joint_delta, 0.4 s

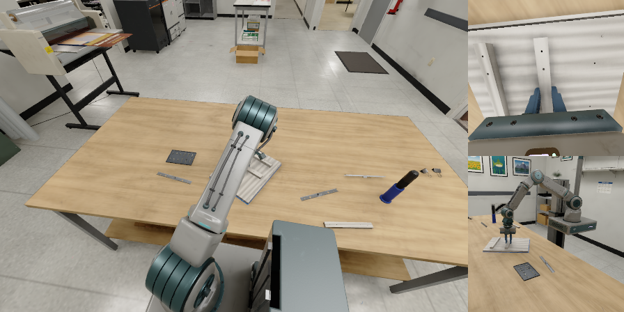R joints 111 56 19 89 -25 38 -51, -15 -563 30, 1 0 -100, 48 87 1, 21. Torso joints 534. Base. Head -80 47. Camera -63 71 786, 12 -67 -73, -98 -17 0

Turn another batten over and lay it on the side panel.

R498505498497498498498480 B500500500
